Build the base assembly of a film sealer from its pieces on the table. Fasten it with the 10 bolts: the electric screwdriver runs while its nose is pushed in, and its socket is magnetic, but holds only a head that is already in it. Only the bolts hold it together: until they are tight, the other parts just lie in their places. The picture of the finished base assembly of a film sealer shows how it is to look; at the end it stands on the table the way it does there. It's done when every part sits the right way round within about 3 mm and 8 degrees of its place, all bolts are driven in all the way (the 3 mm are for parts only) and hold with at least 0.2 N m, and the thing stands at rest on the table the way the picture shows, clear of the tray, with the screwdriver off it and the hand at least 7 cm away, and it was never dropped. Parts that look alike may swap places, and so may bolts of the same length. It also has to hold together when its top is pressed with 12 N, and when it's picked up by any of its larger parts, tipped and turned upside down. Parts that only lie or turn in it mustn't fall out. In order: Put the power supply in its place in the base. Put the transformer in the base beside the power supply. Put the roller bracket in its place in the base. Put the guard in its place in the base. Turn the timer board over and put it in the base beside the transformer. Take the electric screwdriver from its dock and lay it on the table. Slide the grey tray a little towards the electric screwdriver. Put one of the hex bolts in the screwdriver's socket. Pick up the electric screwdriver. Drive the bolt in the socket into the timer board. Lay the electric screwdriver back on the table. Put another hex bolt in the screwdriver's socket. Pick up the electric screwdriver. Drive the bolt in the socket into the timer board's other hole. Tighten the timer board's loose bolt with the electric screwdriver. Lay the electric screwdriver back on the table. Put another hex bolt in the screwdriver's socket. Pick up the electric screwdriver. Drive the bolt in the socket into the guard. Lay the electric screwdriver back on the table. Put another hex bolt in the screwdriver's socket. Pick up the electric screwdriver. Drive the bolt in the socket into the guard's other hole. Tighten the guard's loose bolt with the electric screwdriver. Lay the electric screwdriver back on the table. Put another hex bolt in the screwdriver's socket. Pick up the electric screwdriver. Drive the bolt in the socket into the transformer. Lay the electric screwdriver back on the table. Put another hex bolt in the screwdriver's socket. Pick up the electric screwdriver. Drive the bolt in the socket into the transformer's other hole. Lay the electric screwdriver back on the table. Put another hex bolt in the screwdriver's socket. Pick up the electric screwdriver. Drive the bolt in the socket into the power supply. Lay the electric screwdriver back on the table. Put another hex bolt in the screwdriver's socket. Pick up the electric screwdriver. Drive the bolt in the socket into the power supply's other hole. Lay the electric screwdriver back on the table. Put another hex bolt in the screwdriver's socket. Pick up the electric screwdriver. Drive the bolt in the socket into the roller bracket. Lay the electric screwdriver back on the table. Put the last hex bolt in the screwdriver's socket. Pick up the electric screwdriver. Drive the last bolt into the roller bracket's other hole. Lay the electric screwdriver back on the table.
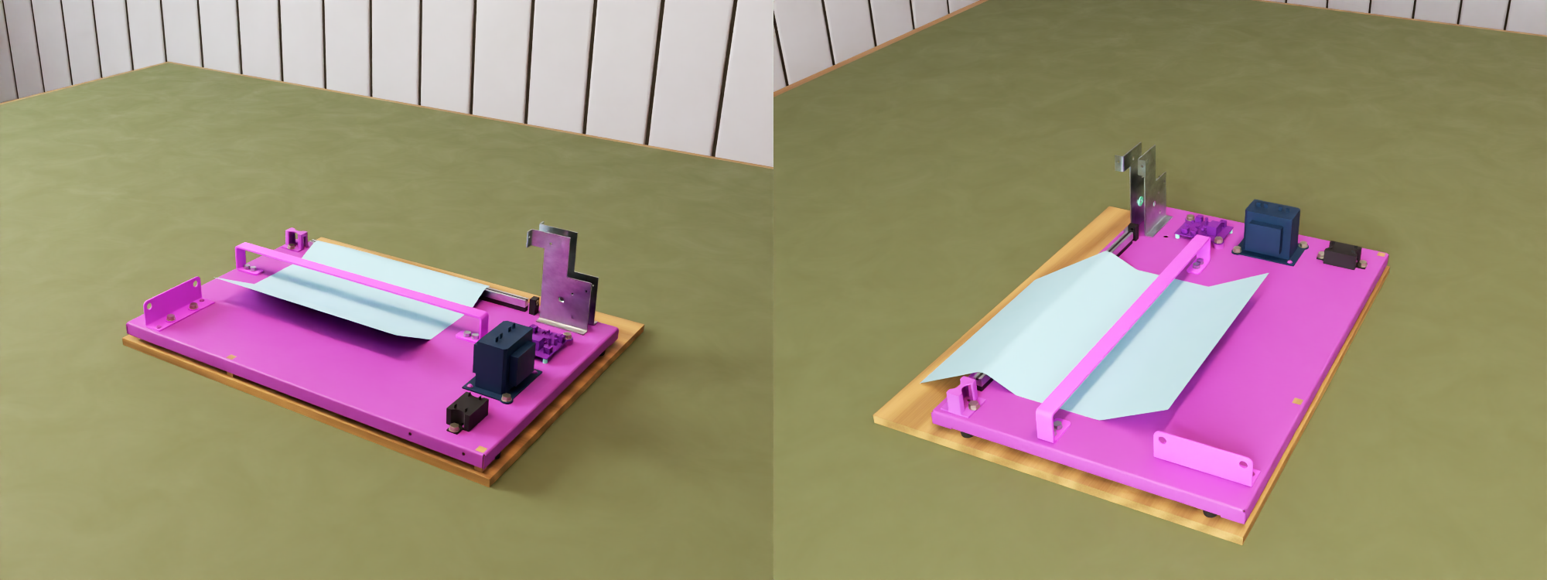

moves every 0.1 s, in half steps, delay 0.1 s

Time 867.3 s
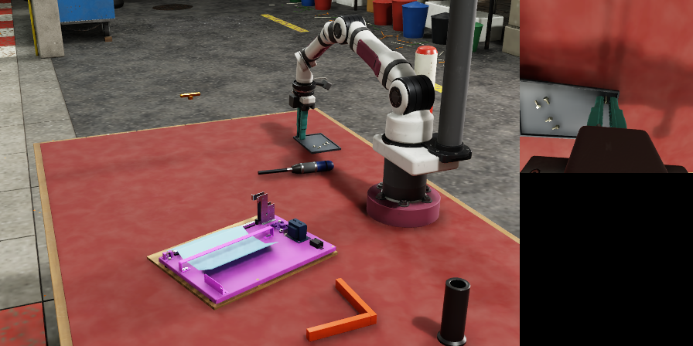C523 R529672734496599510460489591007

R500502500500500500497
hold
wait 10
R500500500
R500496500
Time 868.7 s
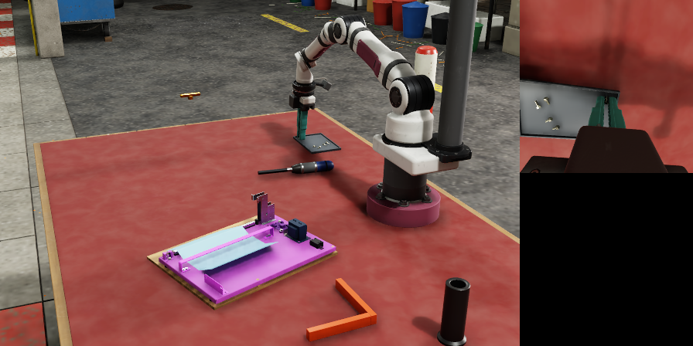C523 R529672734496599510460489591006

R502492498
R505490497496500499500
R505490497493500496500
R507492495491500494500
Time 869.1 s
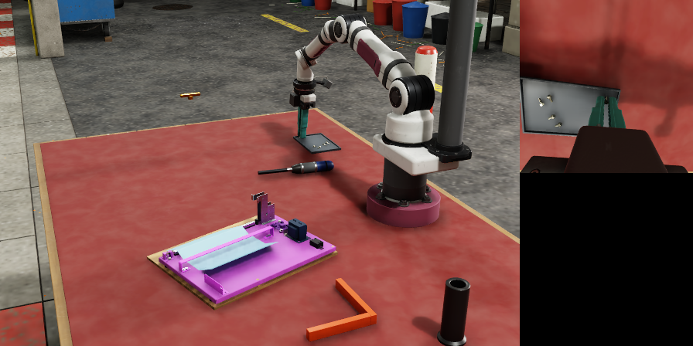C523 R530670734497600507460492591006

R507498495491500494500
R507504495491502496500
R507508497493500496500
R504512501
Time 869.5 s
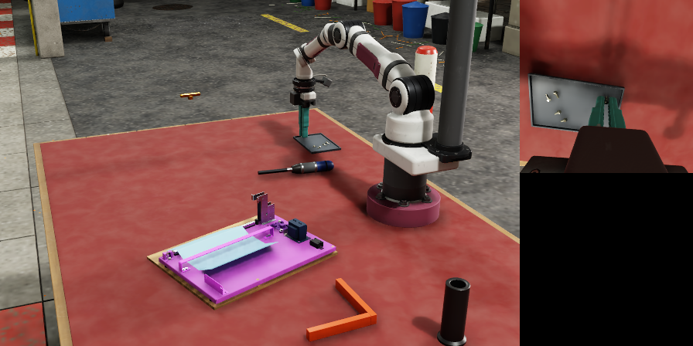C523 R531671733500600501460499592006

R500510502
hold
R500502500
hold
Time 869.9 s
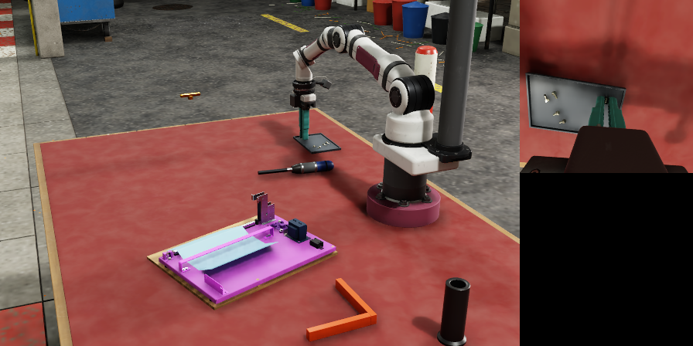C523 R531672733501600501459500591006

hold
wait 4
R500500500500500500505
hold
hold
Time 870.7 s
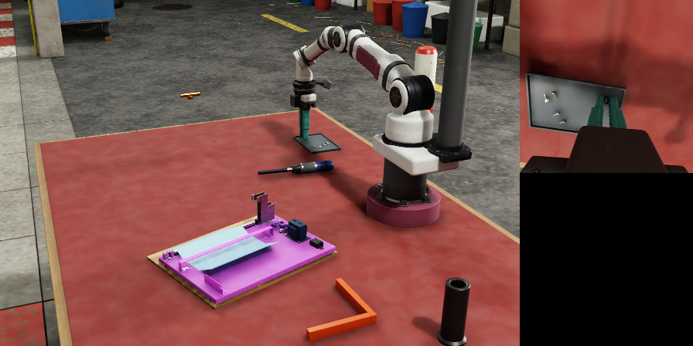C523 R531672733501600501459500591011

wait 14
R500498500
R500496500
R498492500
R496486499
